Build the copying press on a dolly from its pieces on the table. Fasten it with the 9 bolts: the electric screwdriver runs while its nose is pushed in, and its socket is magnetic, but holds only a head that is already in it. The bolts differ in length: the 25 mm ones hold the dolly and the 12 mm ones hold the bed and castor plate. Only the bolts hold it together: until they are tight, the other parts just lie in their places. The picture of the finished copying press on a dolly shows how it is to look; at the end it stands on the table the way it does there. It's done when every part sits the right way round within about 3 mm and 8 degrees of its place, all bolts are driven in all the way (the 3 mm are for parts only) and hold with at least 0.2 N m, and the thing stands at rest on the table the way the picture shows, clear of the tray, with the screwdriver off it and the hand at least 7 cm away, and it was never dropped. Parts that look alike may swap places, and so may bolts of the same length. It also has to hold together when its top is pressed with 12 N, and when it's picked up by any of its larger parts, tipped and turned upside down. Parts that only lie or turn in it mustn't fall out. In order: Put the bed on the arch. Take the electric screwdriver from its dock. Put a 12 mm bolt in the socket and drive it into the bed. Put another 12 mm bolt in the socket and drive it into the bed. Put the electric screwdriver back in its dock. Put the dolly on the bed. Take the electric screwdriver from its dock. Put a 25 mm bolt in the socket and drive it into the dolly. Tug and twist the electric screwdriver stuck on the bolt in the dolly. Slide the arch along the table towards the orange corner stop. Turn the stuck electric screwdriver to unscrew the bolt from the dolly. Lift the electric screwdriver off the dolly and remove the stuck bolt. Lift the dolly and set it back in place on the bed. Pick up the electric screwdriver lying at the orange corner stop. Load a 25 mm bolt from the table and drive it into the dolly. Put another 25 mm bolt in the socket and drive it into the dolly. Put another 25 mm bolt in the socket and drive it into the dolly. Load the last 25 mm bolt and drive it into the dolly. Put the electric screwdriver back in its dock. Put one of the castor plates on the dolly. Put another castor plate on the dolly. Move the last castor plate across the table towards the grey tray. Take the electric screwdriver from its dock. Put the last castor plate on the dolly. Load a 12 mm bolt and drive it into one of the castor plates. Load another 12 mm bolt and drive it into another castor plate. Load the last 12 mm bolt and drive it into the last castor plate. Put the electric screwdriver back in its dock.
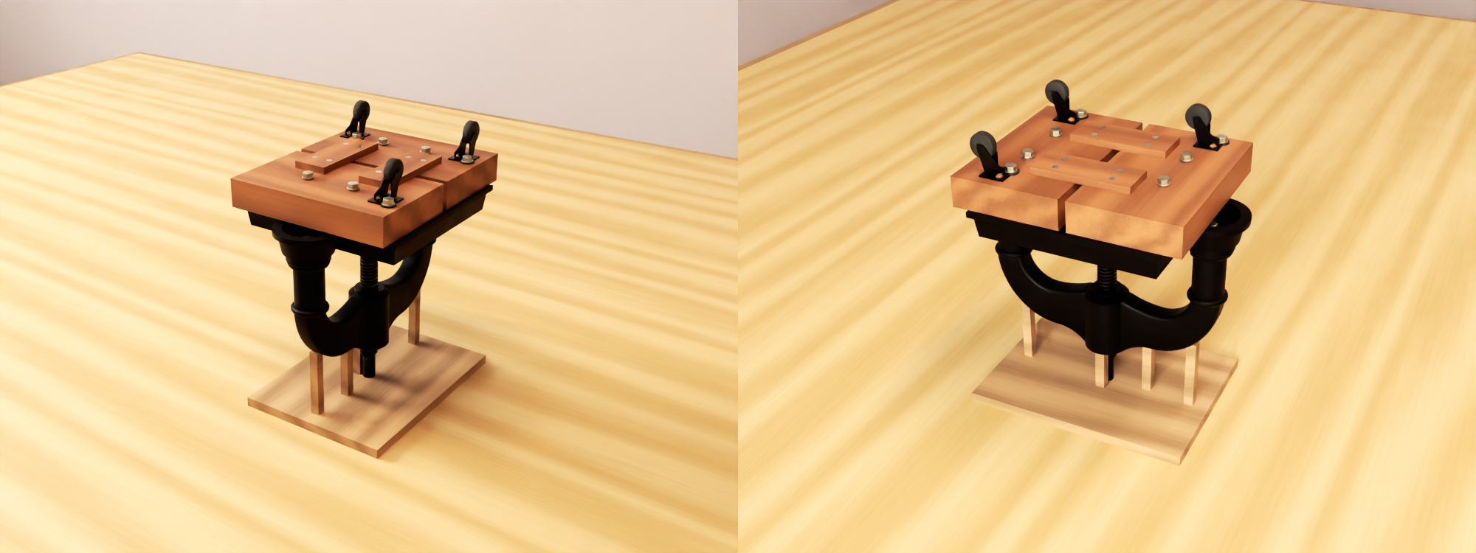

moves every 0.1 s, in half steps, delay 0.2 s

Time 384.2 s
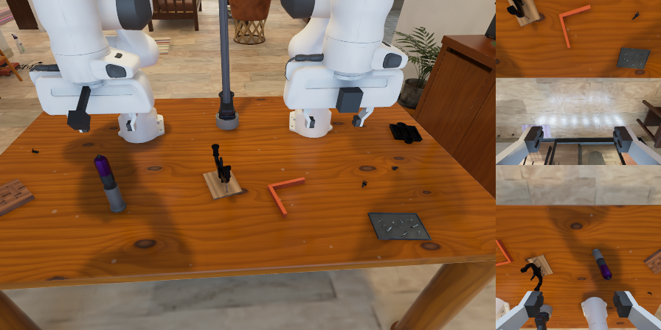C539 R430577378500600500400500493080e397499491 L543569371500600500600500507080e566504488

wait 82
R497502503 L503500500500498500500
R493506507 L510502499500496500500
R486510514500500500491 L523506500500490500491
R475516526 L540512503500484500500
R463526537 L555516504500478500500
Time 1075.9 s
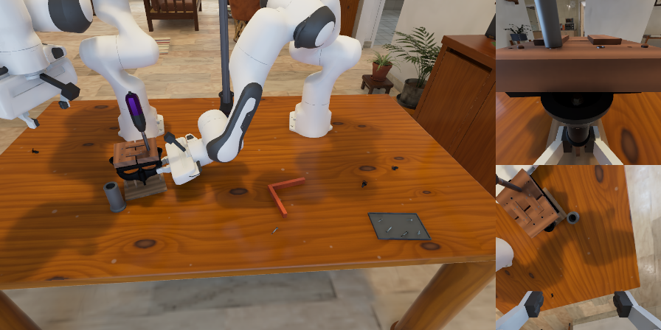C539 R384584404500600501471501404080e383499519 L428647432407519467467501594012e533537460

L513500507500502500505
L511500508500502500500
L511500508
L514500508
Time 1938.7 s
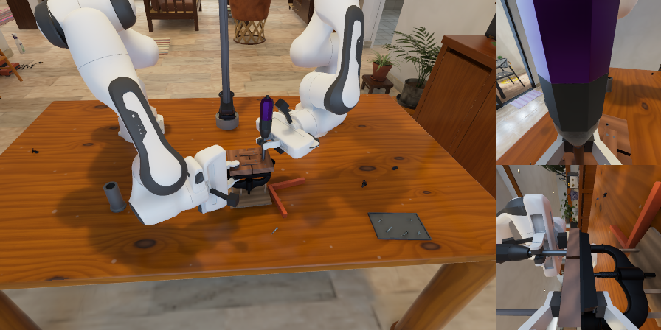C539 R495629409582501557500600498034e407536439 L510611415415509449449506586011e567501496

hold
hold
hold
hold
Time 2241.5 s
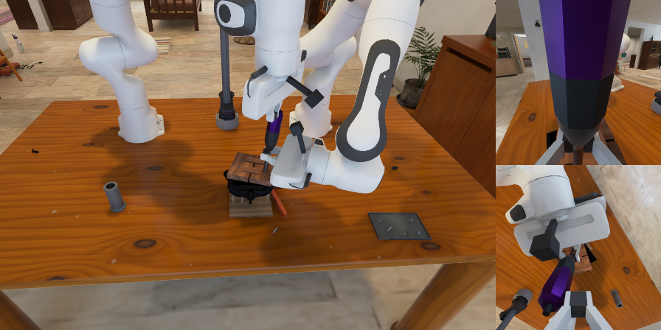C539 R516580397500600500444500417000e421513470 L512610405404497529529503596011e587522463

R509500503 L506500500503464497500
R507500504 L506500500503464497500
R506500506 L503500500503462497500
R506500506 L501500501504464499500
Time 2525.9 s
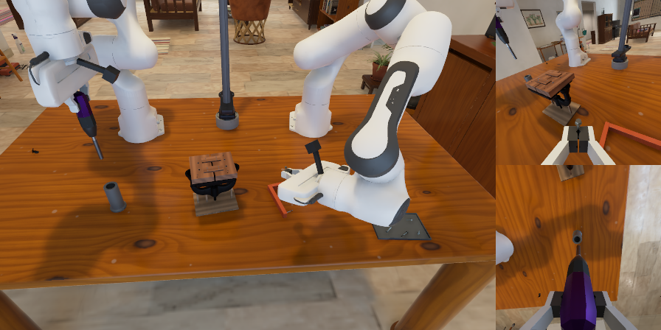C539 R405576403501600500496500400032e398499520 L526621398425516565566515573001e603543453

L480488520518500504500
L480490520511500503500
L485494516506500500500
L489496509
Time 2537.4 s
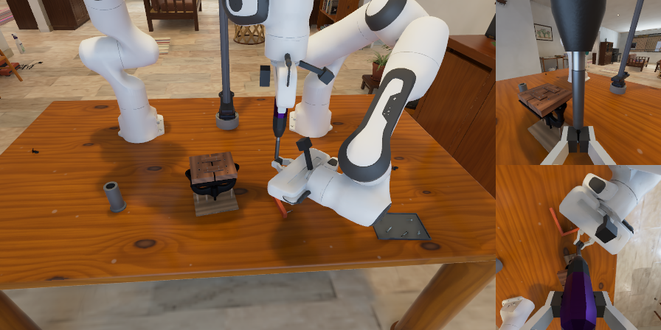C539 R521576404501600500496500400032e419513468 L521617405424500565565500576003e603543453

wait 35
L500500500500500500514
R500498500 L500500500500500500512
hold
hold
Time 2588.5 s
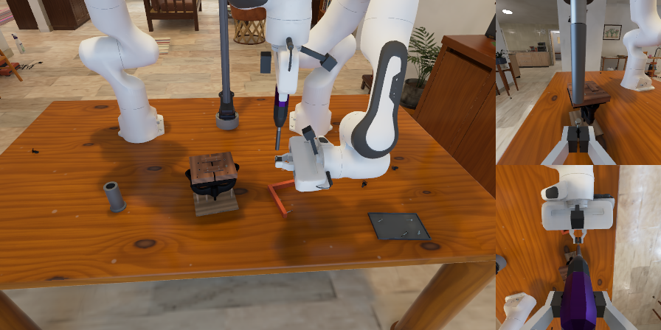C539 R521569405500600499496499400032e419512469 L521617404400500501501500600002e587517468

R501516501
R500520503
R499520501
R500514500
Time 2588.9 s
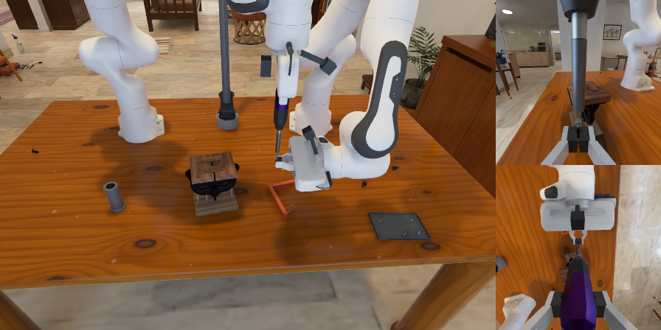C539 R521572405500600499496499400032e419513469 L521617404400500501501500600002e587517468

R501510499
R500508500
R500508500
R497512500
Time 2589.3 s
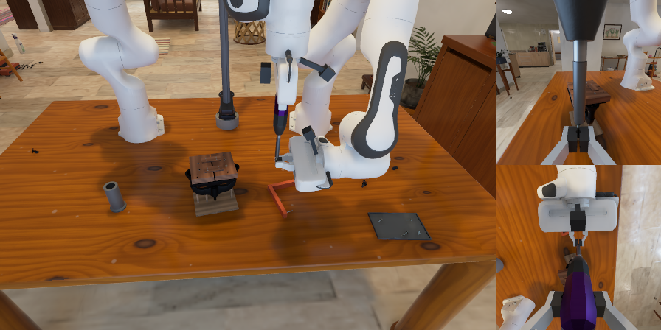C539 R521575405500600499496499400032e419513468 L521618404400500501501500600002e587517468

R500514500 L500496500499500501509
R500512500
R500508500
hold
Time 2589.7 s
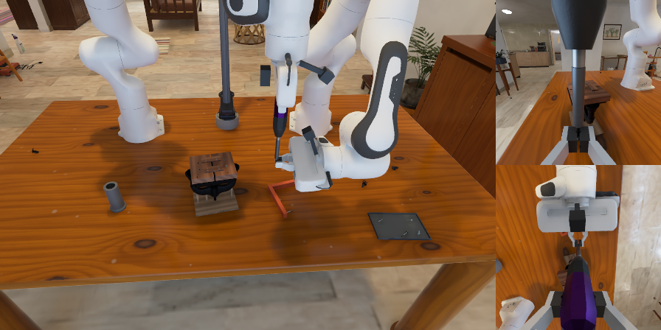C539 R521577405500600499496499400032e419513468 L521618404400500501501501600002e587517468

R500508500
R499504501
R500498500
R500494500
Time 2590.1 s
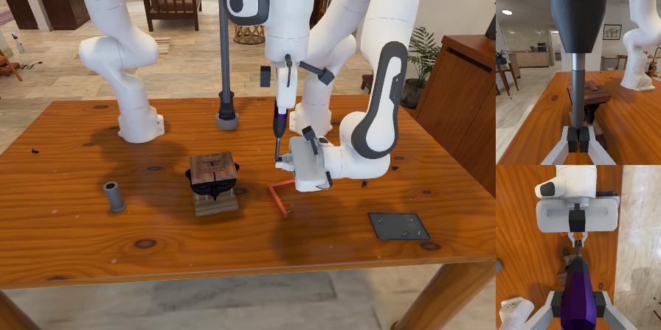C539 R521577405500600499496499400032e419513468 L521618404400500501501501600003e587518468

hold
L500500500
hold
hold
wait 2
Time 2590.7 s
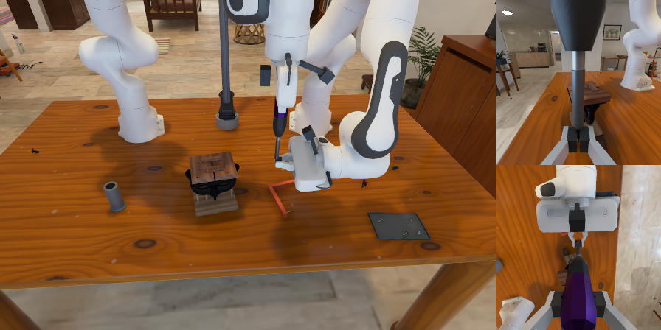C539 R521576405500600499496499400032e419513468 L521617404400500501501501600002e587517468

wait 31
L500500500500500500515
L500500500500500500512
hold
R499496499
hold
hold
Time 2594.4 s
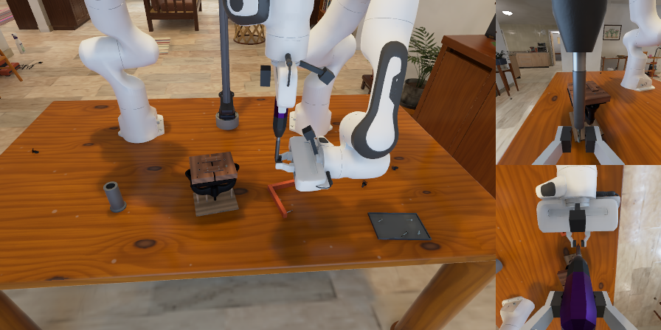C539 R521577405500600499496499400032e419513468 L521617404400500501501501600014e587517468

hold
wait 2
R500496500 L506502500
R499490501 L511502500
R492482503 L521504498499500499500
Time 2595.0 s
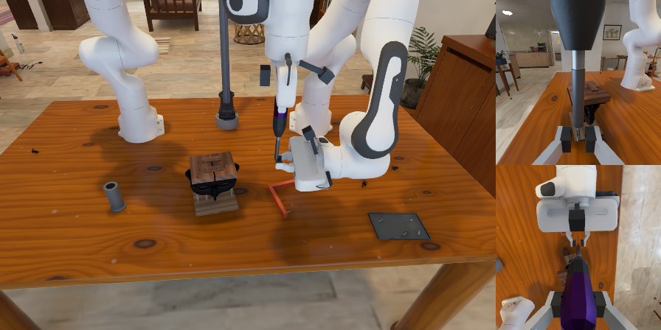C539 R521576405500600499496499400032e419513468 L521618404400500501501501600014e587518468

R483472503 L528506500494500497497
R466466503 L537510497489500494507
R449464506 L540510494483502489500
R431466510 L541512496477504486500
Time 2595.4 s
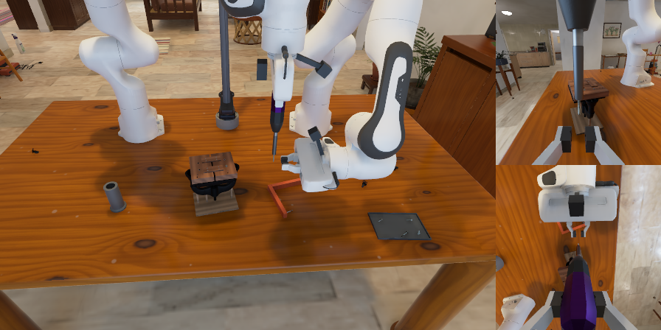C539 R517571405501600499496499400032e416510471 L527619404400502501501505600011e589518469

R417472513 L540512494472504483500
R405482513 L540512494470502482500
R398492512 L538508493469504480500
R398500512 L538510493470506482500
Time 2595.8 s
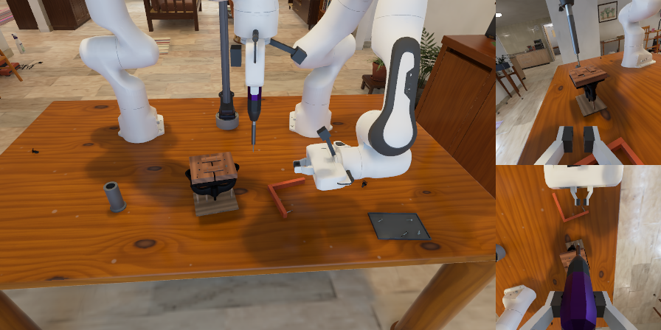C539 R503566407501600499497499400032e410504481 L535621403401512502505522597011e590517470

R402506513 L537510488470508482500
R410520512 L538512490472508480500
R418532512 L537510488470508479500
R434536510e497500545 L540512488470510482500
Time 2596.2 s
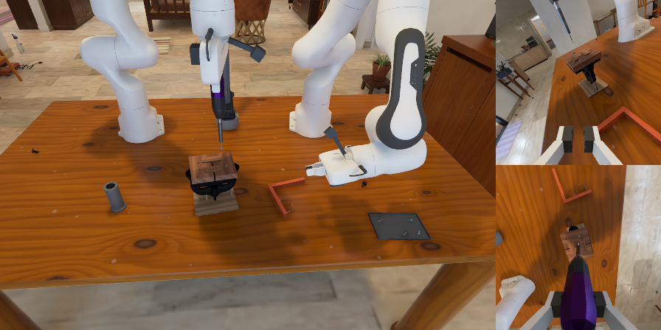C539 R481567410501600499497499400032e405499500 L543623401403526502514543589011e589515472

R453534507 L541512490470512482500
R472530506 L542512491472512480500
R483524503 L540510491472512480500
R493516501 L541512490473514482500
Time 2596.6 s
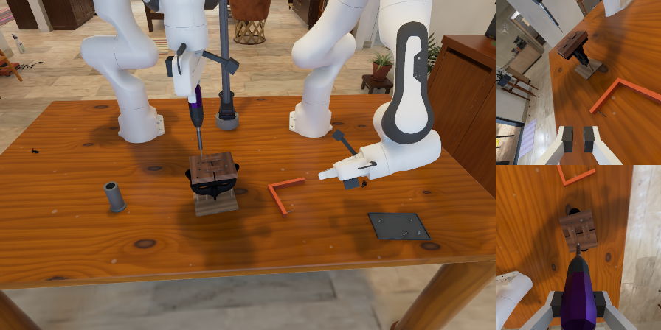C539 R469575412501600500496500400032e404498510 L552626399408540502527559576011e589514474

R497512500 L540514488473514482500
R499510501 L540512488474516480500
R499510501 L538512490474516480500
R500508503 L541510490474518480500
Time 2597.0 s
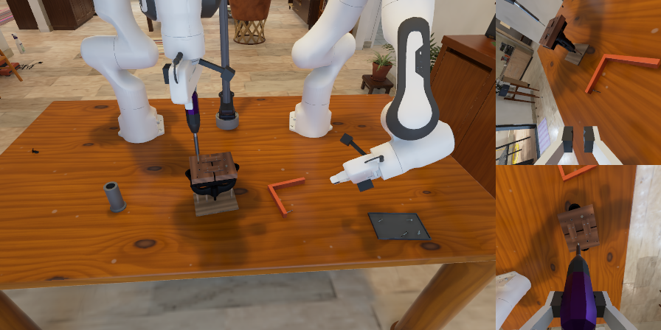C539 R467579412500600500496500400032e403498511 L561629396415552502543569558011e589513475

R501506501 L540512491474518480500
R500504500 L540512488476520482500
L540512488477520480500
L541512490477520480500
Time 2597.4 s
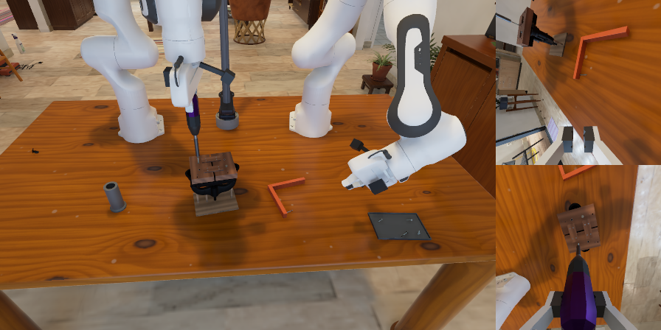C539 R467581413500600499496499400032e403498510 L570631394425566502562570534011e589513475

L538512490477522480500
L538514490479522482500
L537512488482524482500
L537512488482524482500
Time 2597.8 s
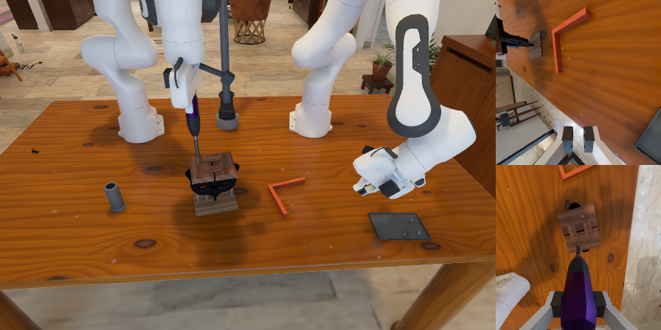C539 R467582413500600500496500400032e403498510 L579634392435576501575565511011e590513475

L535514487482524482500
L538514487483524480500
L540514488483526480500
L540514488483526480500
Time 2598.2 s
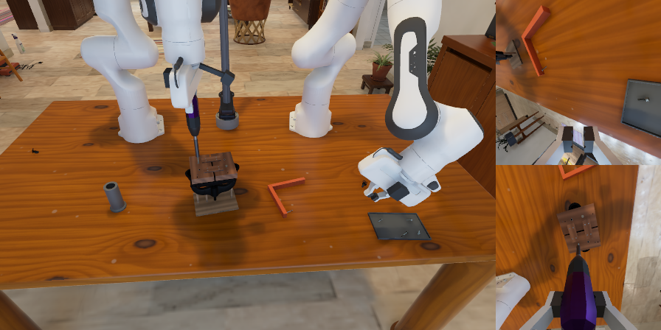C539 R467582413500600500496500400032e403498510 L586637389444583502583555491011e590514474

L538516490486526480500
L538514490486528480500
L540516491487528482500
L541516490489528480500
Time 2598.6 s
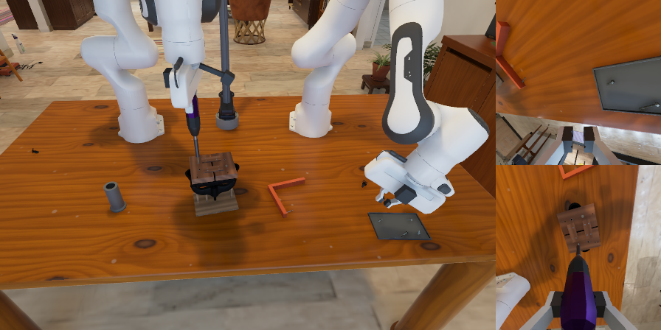C539 R467582413500600500496500400032e403498510 L596640387459591501585539464011e591516472

L540518488489528480500
L537516488490530482500
L535518490493530482500
L537518488493530479500
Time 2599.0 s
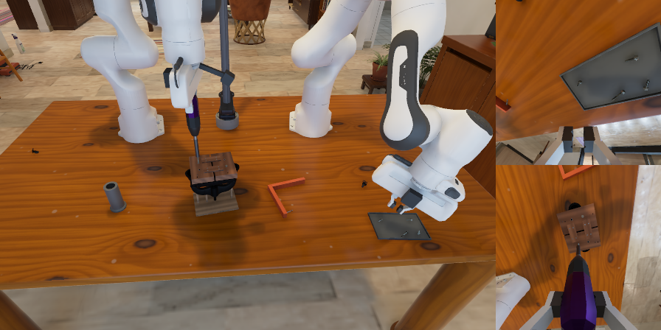C539 R467582413500600499496500400032e403498510 L603643384471596501580525446011e591517470

L535520490493530479500
L531524491494530480500
L528528491496528482500
L525530491497526483500
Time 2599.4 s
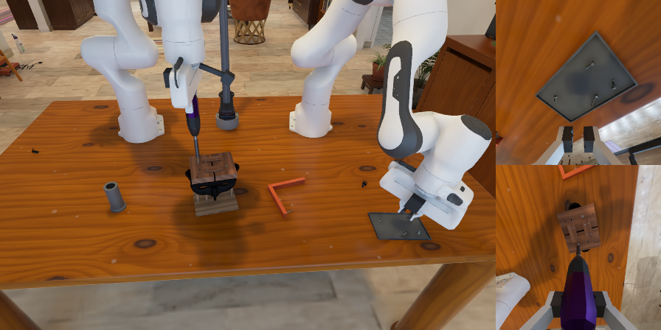C539 R467582413500600499496500400032e403498510 L611647382485599501567511427011e592520467

L520532494497522486500
L513530496497518489500
L510528499500512492500
L506520500500506494500
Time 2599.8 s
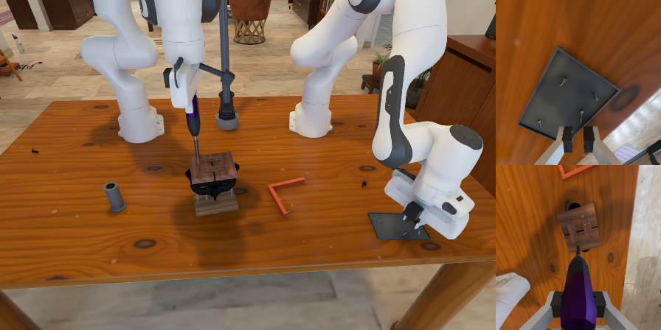C539 R467582413500600499496500400032e403498510 L616655381498600501552502415011e592525462

L501512501
hold
hold
hold
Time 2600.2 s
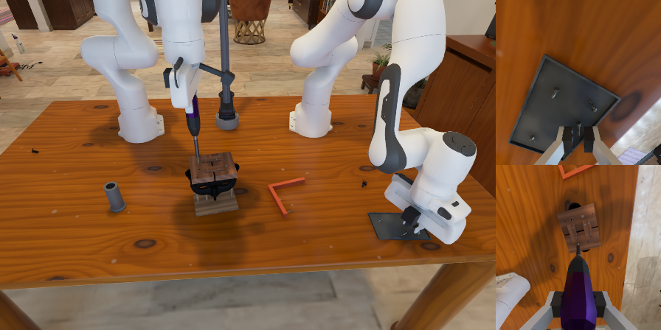C539 R467582413500600500496500400032e403498510 L617658381500600501550500413011e592527460

L500500500
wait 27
R500502500 L500504500
R500508500 L500508500
R500512497 L500512500
R500512497 L500512500
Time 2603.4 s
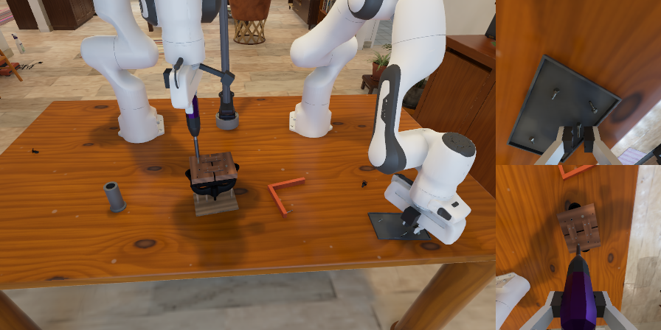C539 R467582413500600500496500400032e403498510 L617658381500600501550500413011e592527460

R499510499 L500510500
R500508500 L500510500
R500506500 L501508499
L499506499
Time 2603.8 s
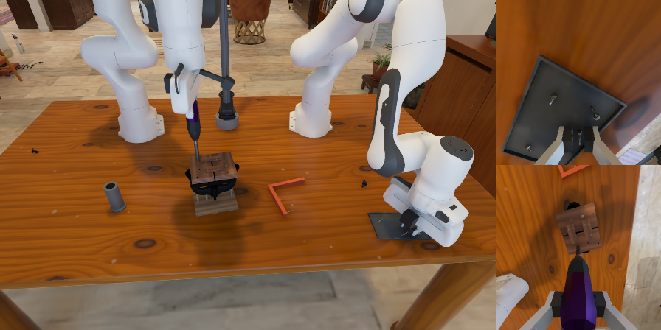C539 R467585412500600500496500400032e403498509 L617660381500600501550500413011e592528459

R500502497
L499500499
hold
R503500500 L501500499
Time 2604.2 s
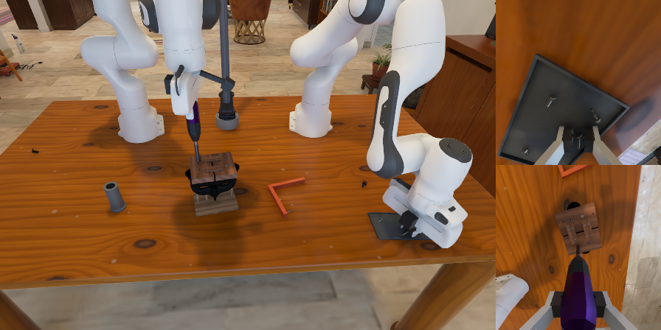C539 R467585412500600500496500400032e404498508 L617662380500600501550501413011e593529458

R501500501
hold
R499500501
R499500501
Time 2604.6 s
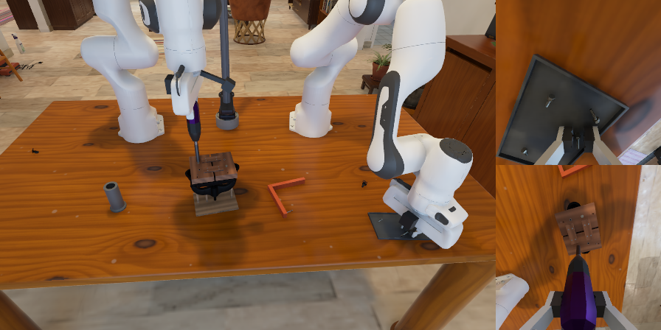C539 R467585412500600500496500400032e404498508 L617662380500600501550500413011e593529458

R497502500
hold
hold
hold
